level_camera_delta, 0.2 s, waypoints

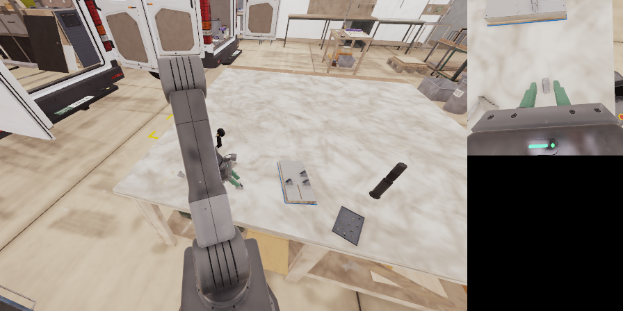R 17 679 547, 59 81 -1, -2 0 -100, 34. Base. Camera 736, 0 68 73, 100 0 0

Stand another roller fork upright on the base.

R503499501501500520500 B500500500
